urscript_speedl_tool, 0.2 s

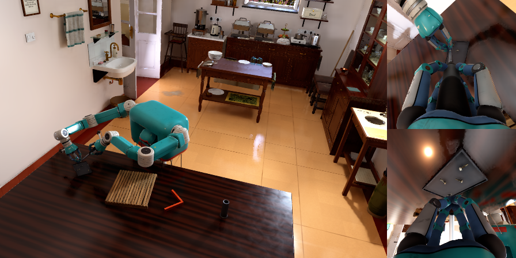R -691 1242 1650, 49 86 -13, 76 -35 54, 0, tips 0 -6 124, 7 0 124, 0 5 124, -6 0 124. L -575 1139 1622, -66 73 19, 15 -13 98, 22, tips 0 20 122, 19 0 122, 0 -16 122, -16 0 122. Base. Camera 2069, 4 49 87, 100 -8 0

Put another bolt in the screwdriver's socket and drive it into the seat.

speedl(in_tool([0.000, 0.000, 0.000, 0.00, 0.00, 0.00]), a=5) # right
rq_move(254) # right
set_thumb([0.000, 0.000, 0.000]) # right
set_index([0.000, 0.000, 0.000]) # right
set_middle([0.000, 0.000, 0.000]) # right
set_ring([0.000, 0.000, 0.000]) # right
speedl(in_tool([0.002, 0.002, 0.031, 0.00, 0.00, 0.00]), a=5) # left
rq_move(240) # left
set_thumb([0.000, 0.000, 0.000]) # left
set_index([0.000, 0.000, 0.000]) # left
set_middle([0.000, 0.000, 0.000]) # left
set_ring([0.000, 0.005, 0.000]) # left
set_base([0.000, 0.000, 0.00])
